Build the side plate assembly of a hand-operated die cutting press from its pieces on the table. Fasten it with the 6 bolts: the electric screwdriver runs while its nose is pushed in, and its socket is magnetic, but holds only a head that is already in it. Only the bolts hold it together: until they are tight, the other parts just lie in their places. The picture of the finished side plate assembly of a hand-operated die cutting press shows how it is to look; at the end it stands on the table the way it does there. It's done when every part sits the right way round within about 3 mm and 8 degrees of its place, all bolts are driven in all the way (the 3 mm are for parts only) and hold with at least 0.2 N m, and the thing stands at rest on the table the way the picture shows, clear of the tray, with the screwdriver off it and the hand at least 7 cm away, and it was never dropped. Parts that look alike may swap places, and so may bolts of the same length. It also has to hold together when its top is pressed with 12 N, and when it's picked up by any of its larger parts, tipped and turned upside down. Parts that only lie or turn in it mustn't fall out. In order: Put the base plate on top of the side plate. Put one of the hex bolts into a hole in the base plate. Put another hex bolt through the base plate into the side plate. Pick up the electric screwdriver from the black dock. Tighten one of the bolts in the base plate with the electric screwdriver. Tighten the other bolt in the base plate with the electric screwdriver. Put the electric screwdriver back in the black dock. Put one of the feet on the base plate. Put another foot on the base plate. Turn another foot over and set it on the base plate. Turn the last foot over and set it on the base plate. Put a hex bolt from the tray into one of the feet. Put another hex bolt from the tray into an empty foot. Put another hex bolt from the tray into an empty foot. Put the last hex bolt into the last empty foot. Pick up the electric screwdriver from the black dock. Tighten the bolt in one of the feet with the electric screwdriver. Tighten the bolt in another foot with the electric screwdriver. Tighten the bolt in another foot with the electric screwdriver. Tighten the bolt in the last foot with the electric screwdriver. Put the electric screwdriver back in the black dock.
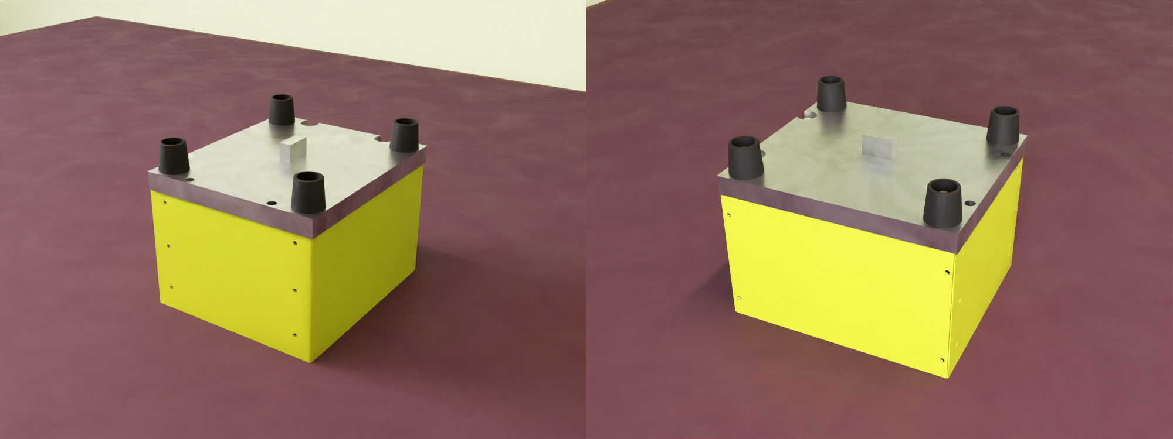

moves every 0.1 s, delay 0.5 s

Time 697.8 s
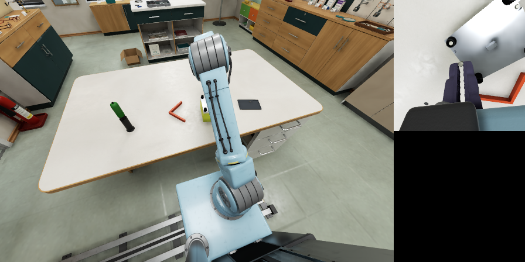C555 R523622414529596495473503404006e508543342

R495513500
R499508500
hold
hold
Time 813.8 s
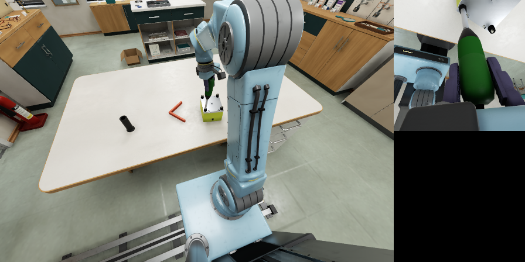C554 R513597379514598489563500578036e523520310

hold
hold
hold
R500504500
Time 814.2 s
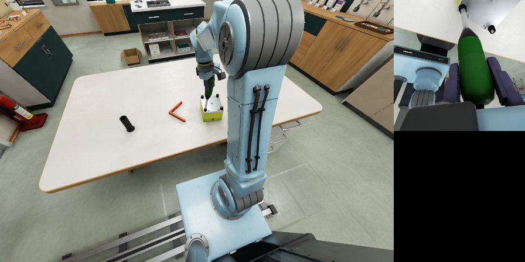C554 R513597379514598489563500578036e523520310

hold
hold
R500504501
hold
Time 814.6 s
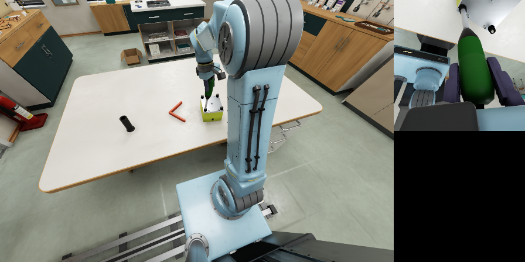C554 R513597379514598489563500578036e522520310

hold
hold
R500504500
hold
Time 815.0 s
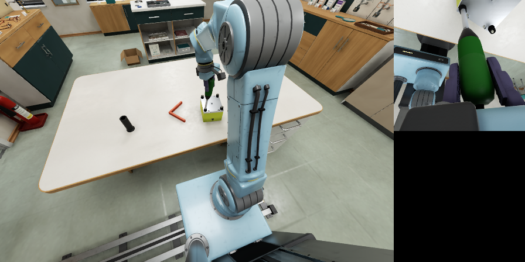C554 R513598379514598489563500578036e523520310

R500504501
hold
hold
hold
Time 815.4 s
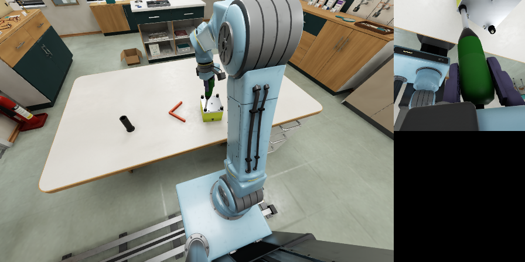C554 R513598379513598489563500578036e522520310

R500504500
hold
hold
hold
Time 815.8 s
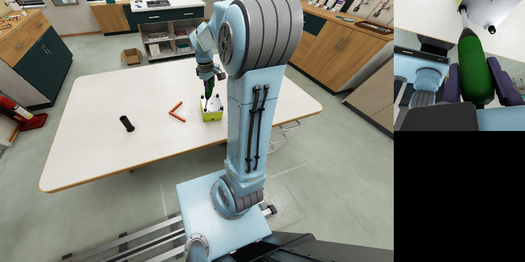C554 R513598379514598489563500578036e522520310

R501504501
hold
hold
R500505501
